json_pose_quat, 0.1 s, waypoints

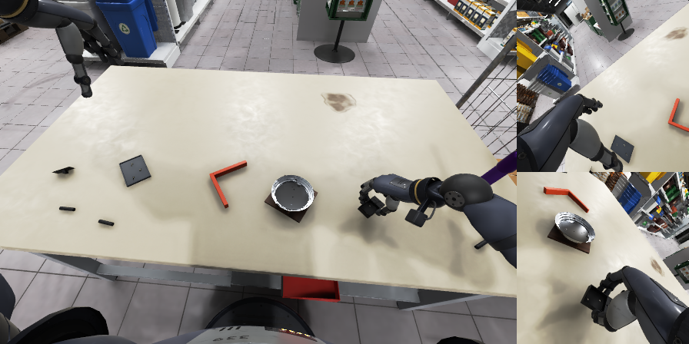R 442 -297 806, 0 0 -100, 80 60 0, 31, tips 15 22 124, 24 69 126, 6 69 125, -10 43 56, -22 42 51. L 511 334 1134, 0 0 -100, -100 0 0, 96, tips 15 12 123, 21 -106 124, 4 -106 125, -13 -107 122, -28 -104 102. Base. Camera 124 5 1353, 60 4 -80, 7 -100 0
{"right": {"position": [0.442, -0.297, 0.806], "rotation": [0.002, 0.445, 0.896, -0.002], "gripper": 0.031, "thumb": [0.015, 0.022, 0.124], "index": [0.024, 0.069, 0.126], "middle": [0.006, 0.069, 0.125], "ring": [-0.010, 0.043, 0.056], "little": [-0.022, 0.042, 0.051]}, "left": {"position": [0.511, 0.334, 1.134], "rotation": [0.001, -0.706, 0.708, 0.000], "gripper": 0.096, "thumb": [0.015, 0.012, 0.123], "index": [0.021, -0.106, 0.124], "middle": [0.004, -0.106, 0.125], "ring": [-0.013, -0.107, 0.122], "little": [-0.028, -0.104, 0.102]}, "base": [0.000, 0.000, 0.000]}

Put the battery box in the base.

{"right": {"rotation": [0.003, 0.441, 0.898, -0.001], "gripper": 0.017, "thumb": [0.017, 0.041, 0.120], "index": [0.023, 0.058, 0.123], "middle": [0.006, 0.061, 0.123], "ring": [-0.011, 0.043, 0.056]}, "left": {"position": [0.511, 0.334, 1.133]}}
